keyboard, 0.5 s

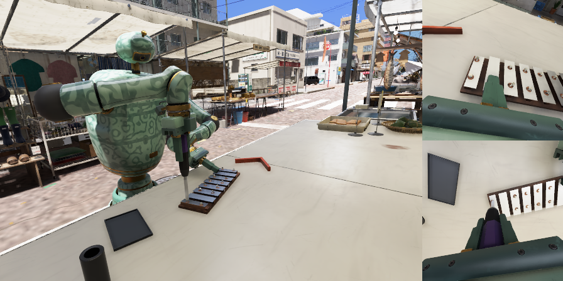R -95 201 614, 0 100 0, 44 0 90, 28. L 1 342 836, 79 47 -39, -43 -1 -90, 0. Base. Camera 374, -1 25 97, 100 5 0

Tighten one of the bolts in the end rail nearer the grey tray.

R> f2 s2 x10
